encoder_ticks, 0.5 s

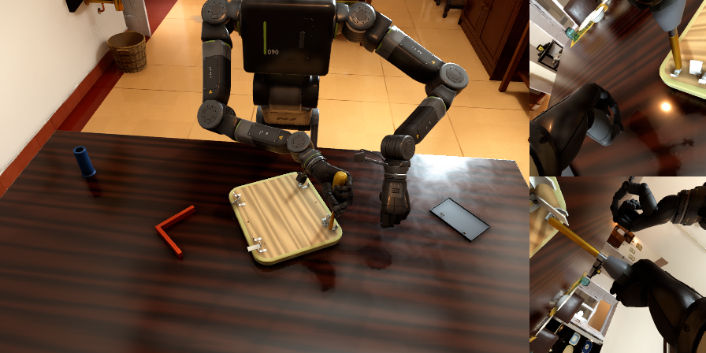R joints 50 -1 -68 75 -19 -31 -27, 600 171 180, 99 0 -10, -1 99 -10, 0, tips 14 58 117, 22 47 123, 5 40 118, -10 39 73, -22 37 70. L joints 48 59 -65 99 39 -52 49, 510 319 48, 0 0 -100, -100 0 0, 0, tips 17 -41 107, 19 -51 108, 7 -44 69, -10 -41 61, -22 -40 55. Torso joints 307. Base. Camera 1300 66 943, -73 -8 -68, -10 99 -1
2613,2041,1272,2899,1828,1696,1741,0,14,58,117,22,47,123,5,40,118,-10,39,73,-22,37,70,2589,2721,1310,3175,2491,1455,2603,0,17,-41,107,19,-51,108,7,-44,69,-10,-41,61,-22,-40,55,307,0,0,2048

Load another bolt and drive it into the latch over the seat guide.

2608,2046,1273,2909,1825,1694,1742,0,16,64,114,20,38,119,5,42,119,-10,41,66,-21,39,60,2589,2722,1310,3176,2491,1455,2604,0,18,-44,106,20,-48,106,6,-44,69,-10,-41,61,-21,-40,55,307,0,0,2048
